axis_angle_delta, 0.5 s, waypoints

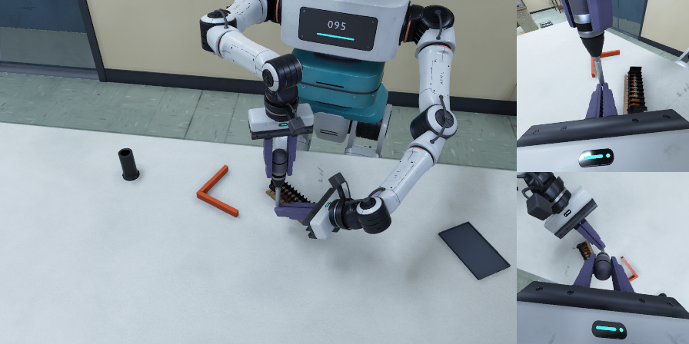R 557 -29 203, 0 1 -100, 47 -88 -1, 35. L 560 -17 70, -24 -83 -51, -96 28 0, 3. Base. Camera 1307 172 961, -67 -23 -70, -32 95 0

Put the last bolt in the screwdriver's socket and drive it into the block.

right position: -0.1 0.0 0.1; rotation: 0.01 1.00 0.07 0.2; gripper: 2.6
left position: 0.0 0.0 0.0; rotation: 0.45 0.79 0.42 0.7; gripper: 6.4
